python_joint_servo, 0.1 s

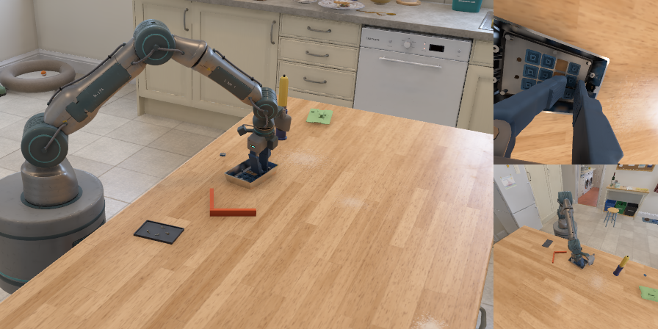R joints -39 44 84 19 50 36, 497 459 25, -10 24 -97, 17 96 22, 17. Torso joints 30. Base. Camera 1196 -1203 914, -37 82 -44, 90 43 3
arm.servo_j([-0.682, 0.760, 1.463, 0.331, 0.865, 0.636])
arm.gripper.move(0.017)
torso.move(0.030)
base.move(0.000, 0.000, 0.000)

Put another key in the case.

arm.servo_j([-0.682, 0.761, 1.463, 0.331, 0.865, 0.636])
arm.gripper.move(0.016)
